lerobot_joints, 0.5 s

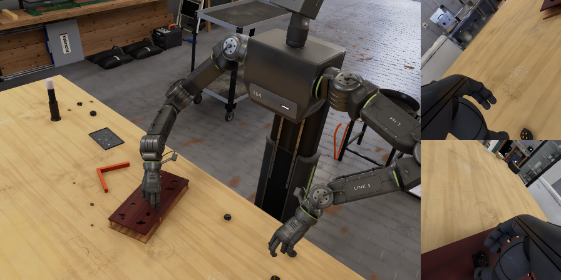R joints 20 38 -41 91 56 -47 -22, 493 -166 822, 2 2 -100, 67 74 3, 30, tips 13 18 105, 20 61 105, 5 60 105, -8 34 55, -18 33 49. L joints 69 79 -110 125 21 -37 67, 400 287 902, 0 1 -100, -97 26 0, 42, tips 13 -12 104, 20 -67 105, 6 -67 105, -8 -34 55, -18 -33 50. Torso joints 816. Base. Camera 1133 597 1787, -63 -53 -57, -68 73 8
{"right_j1.pos": 20.0, "right_j2.pos": 38.5, "right_j3.pos": -40.5, "right_j4.pos": 91.4, "right_j5.pos": 55.8, "right_j6.pos": -47.0, "right_j7.pos": -22.0, "right_grip.pos": 38, "right_thumb_x.pos": 12.9, "right_thumb_y.pos": 17.7, "right_thumb_z.pos": 104.7, "right_index_x.pos": 20.1, "right_index_y.pos": 60.8, "right_index_z.pos": 105.1, "right_middle_x.pos": 5.5, "right_middle_y.pos": 60.5, "right_middle_z.pos": 105.1, "right_ring_x.pos": -8.1, "right_ring_y.pos": 34.3, "right_ring_z.pos": 54.8, "right_little_x.pos": -17.6, "right_little_y.pos": 33.0, "right_little_z.pos": 49.2, "left_j1.pos": 68.9, "left_j2.pos": 79.4, "left_j3.pos": -110.1, "left_j4.pos": 124.9, "left_j5.pos": 20.6, "left_j6.pos": -36.8, "left_j7.pos": 66.8, "left_grip.pos": 52, "left_thumb_x.pos": 12.7, "left_thumb_y.pos": -12.3, "left_thumb_z.pos": 104.3, "left_index_x.pos": 19.8, "left_index_y.pos": -66.6, "left_index_z.pos": 105.2, "left_middle_x.pos": 5.7, "left_middle_y.pos": -66.6, "left_middle_z.pos": 105.5, "left_ring_x.pos": -8.4, "left_ring_y.pos": -33.7, "left_ring_z.pos": 55.5, "left_little_x.pos": -18.3, "left_little_y.pos": -33.2, "left_little_z.pos": 50.3, "t1.pos": 816.0, "forward.pos": 0.0, "left.pos": 0.0, "turn_left.pos": 0.0}

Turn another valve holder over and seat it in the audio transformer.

{"right_j1.pos": 20.6, "right_j2.pos": 42.0, "right_j3.pos": -38.9, "right_j4.pos": 95.4, "right_j5.pos": 58.3, "right_j6.pos": -49.8, "right_j7.pos": -21.0, "right_grip.pos": 52, "right_thumb_x.pos": 12.9, "right_thumb_y.pos": 11.7, "right_thumb_z.pos": 104.7, "right_index_x.pos": 20.1, "right_index_y.pos": 66.8, "right_index_z.pos": 105.1, "right_middle_x.pos": 5.5, "right_middle_y.pos": 66.0, "right_middle_z.pos": 105.1, "right_ring_x.pos": -8.2, "right_ring_y.pos": 34.3, "right_ring_z.pos": 54.9, "right_little_x.pos": -17.4, "right_little_y.pos": 33.1, "right_little_z.pos": 48.9, "left_j1.pos": 68.9, "left_j2.pos": 79.4, "left_j3.pos": -110.1, "left_j4.pos": 124.9, "left_j5.pos": 20.6, "left_j6.pos": -36.8, "left_j7.pos": 66.8, "left_grip.pos": 52, "left_thumb_x.pos": 12.8, "left_thumb_y.pos": -12.3, "left_thumb_z.pos": 104.3, "left_index_x.pos": 19.8, "left_index_y.pos": -66.8, "left_index_z.pos": 105.2, "left_middle_x.pos": 5.7, "left_middle_y.pos": -66.1, "left_middle_z.pos": 104.7, "left_ring_x.pos": -8.4, "left_ring_y.pos": -34.2, "left_ring_z.pos": 54.9, "left_little_x.pos": -18.2, "left_little_y.pos": -33.2, "left_little_z.pos": 50.4, "t1.pos": 816.0, "forward.pos": 0.0, "left.pos": 0.0, "turn_left.pos": 0.0}
